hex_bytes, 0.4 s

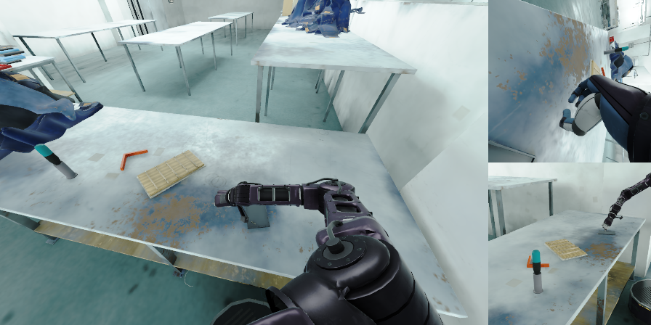R -78 628 389, 10 87 48, -99 11 1, 6, tips 14 26 91, 15 53 91, 5 36 62, -9 33 55, -18 33 50. Base. Head -34 44. Camera 693, 0 70 71, 100 0 0

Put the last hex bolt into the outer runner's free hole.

88D6227F66F2B13677EC1800800800800800800800800800800800800800800800800800800800800
